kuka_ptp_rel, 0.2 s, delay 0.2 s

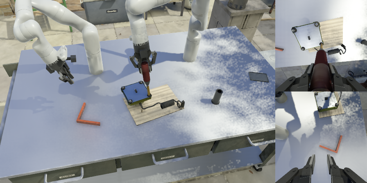R joints -88 45 -87 104 25 76 85, 360 -457 241, -1 35 -94, 100 0 -1, 31. L joints 34 38 -50 73 46 86 98, 412 -79 284, 29 11 -95, 0 99 12, 38. Camera 1248 -285 1064, -66 13 -74, 20 98 0

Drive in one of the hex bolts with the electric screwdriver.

L: PTP_REL {A1 -5.35, A2 -1.00, A3 -2.03, A4 1.71, A5 -2.53, A6 -3.17, A7 2.63}
L: GRIP(0.0)
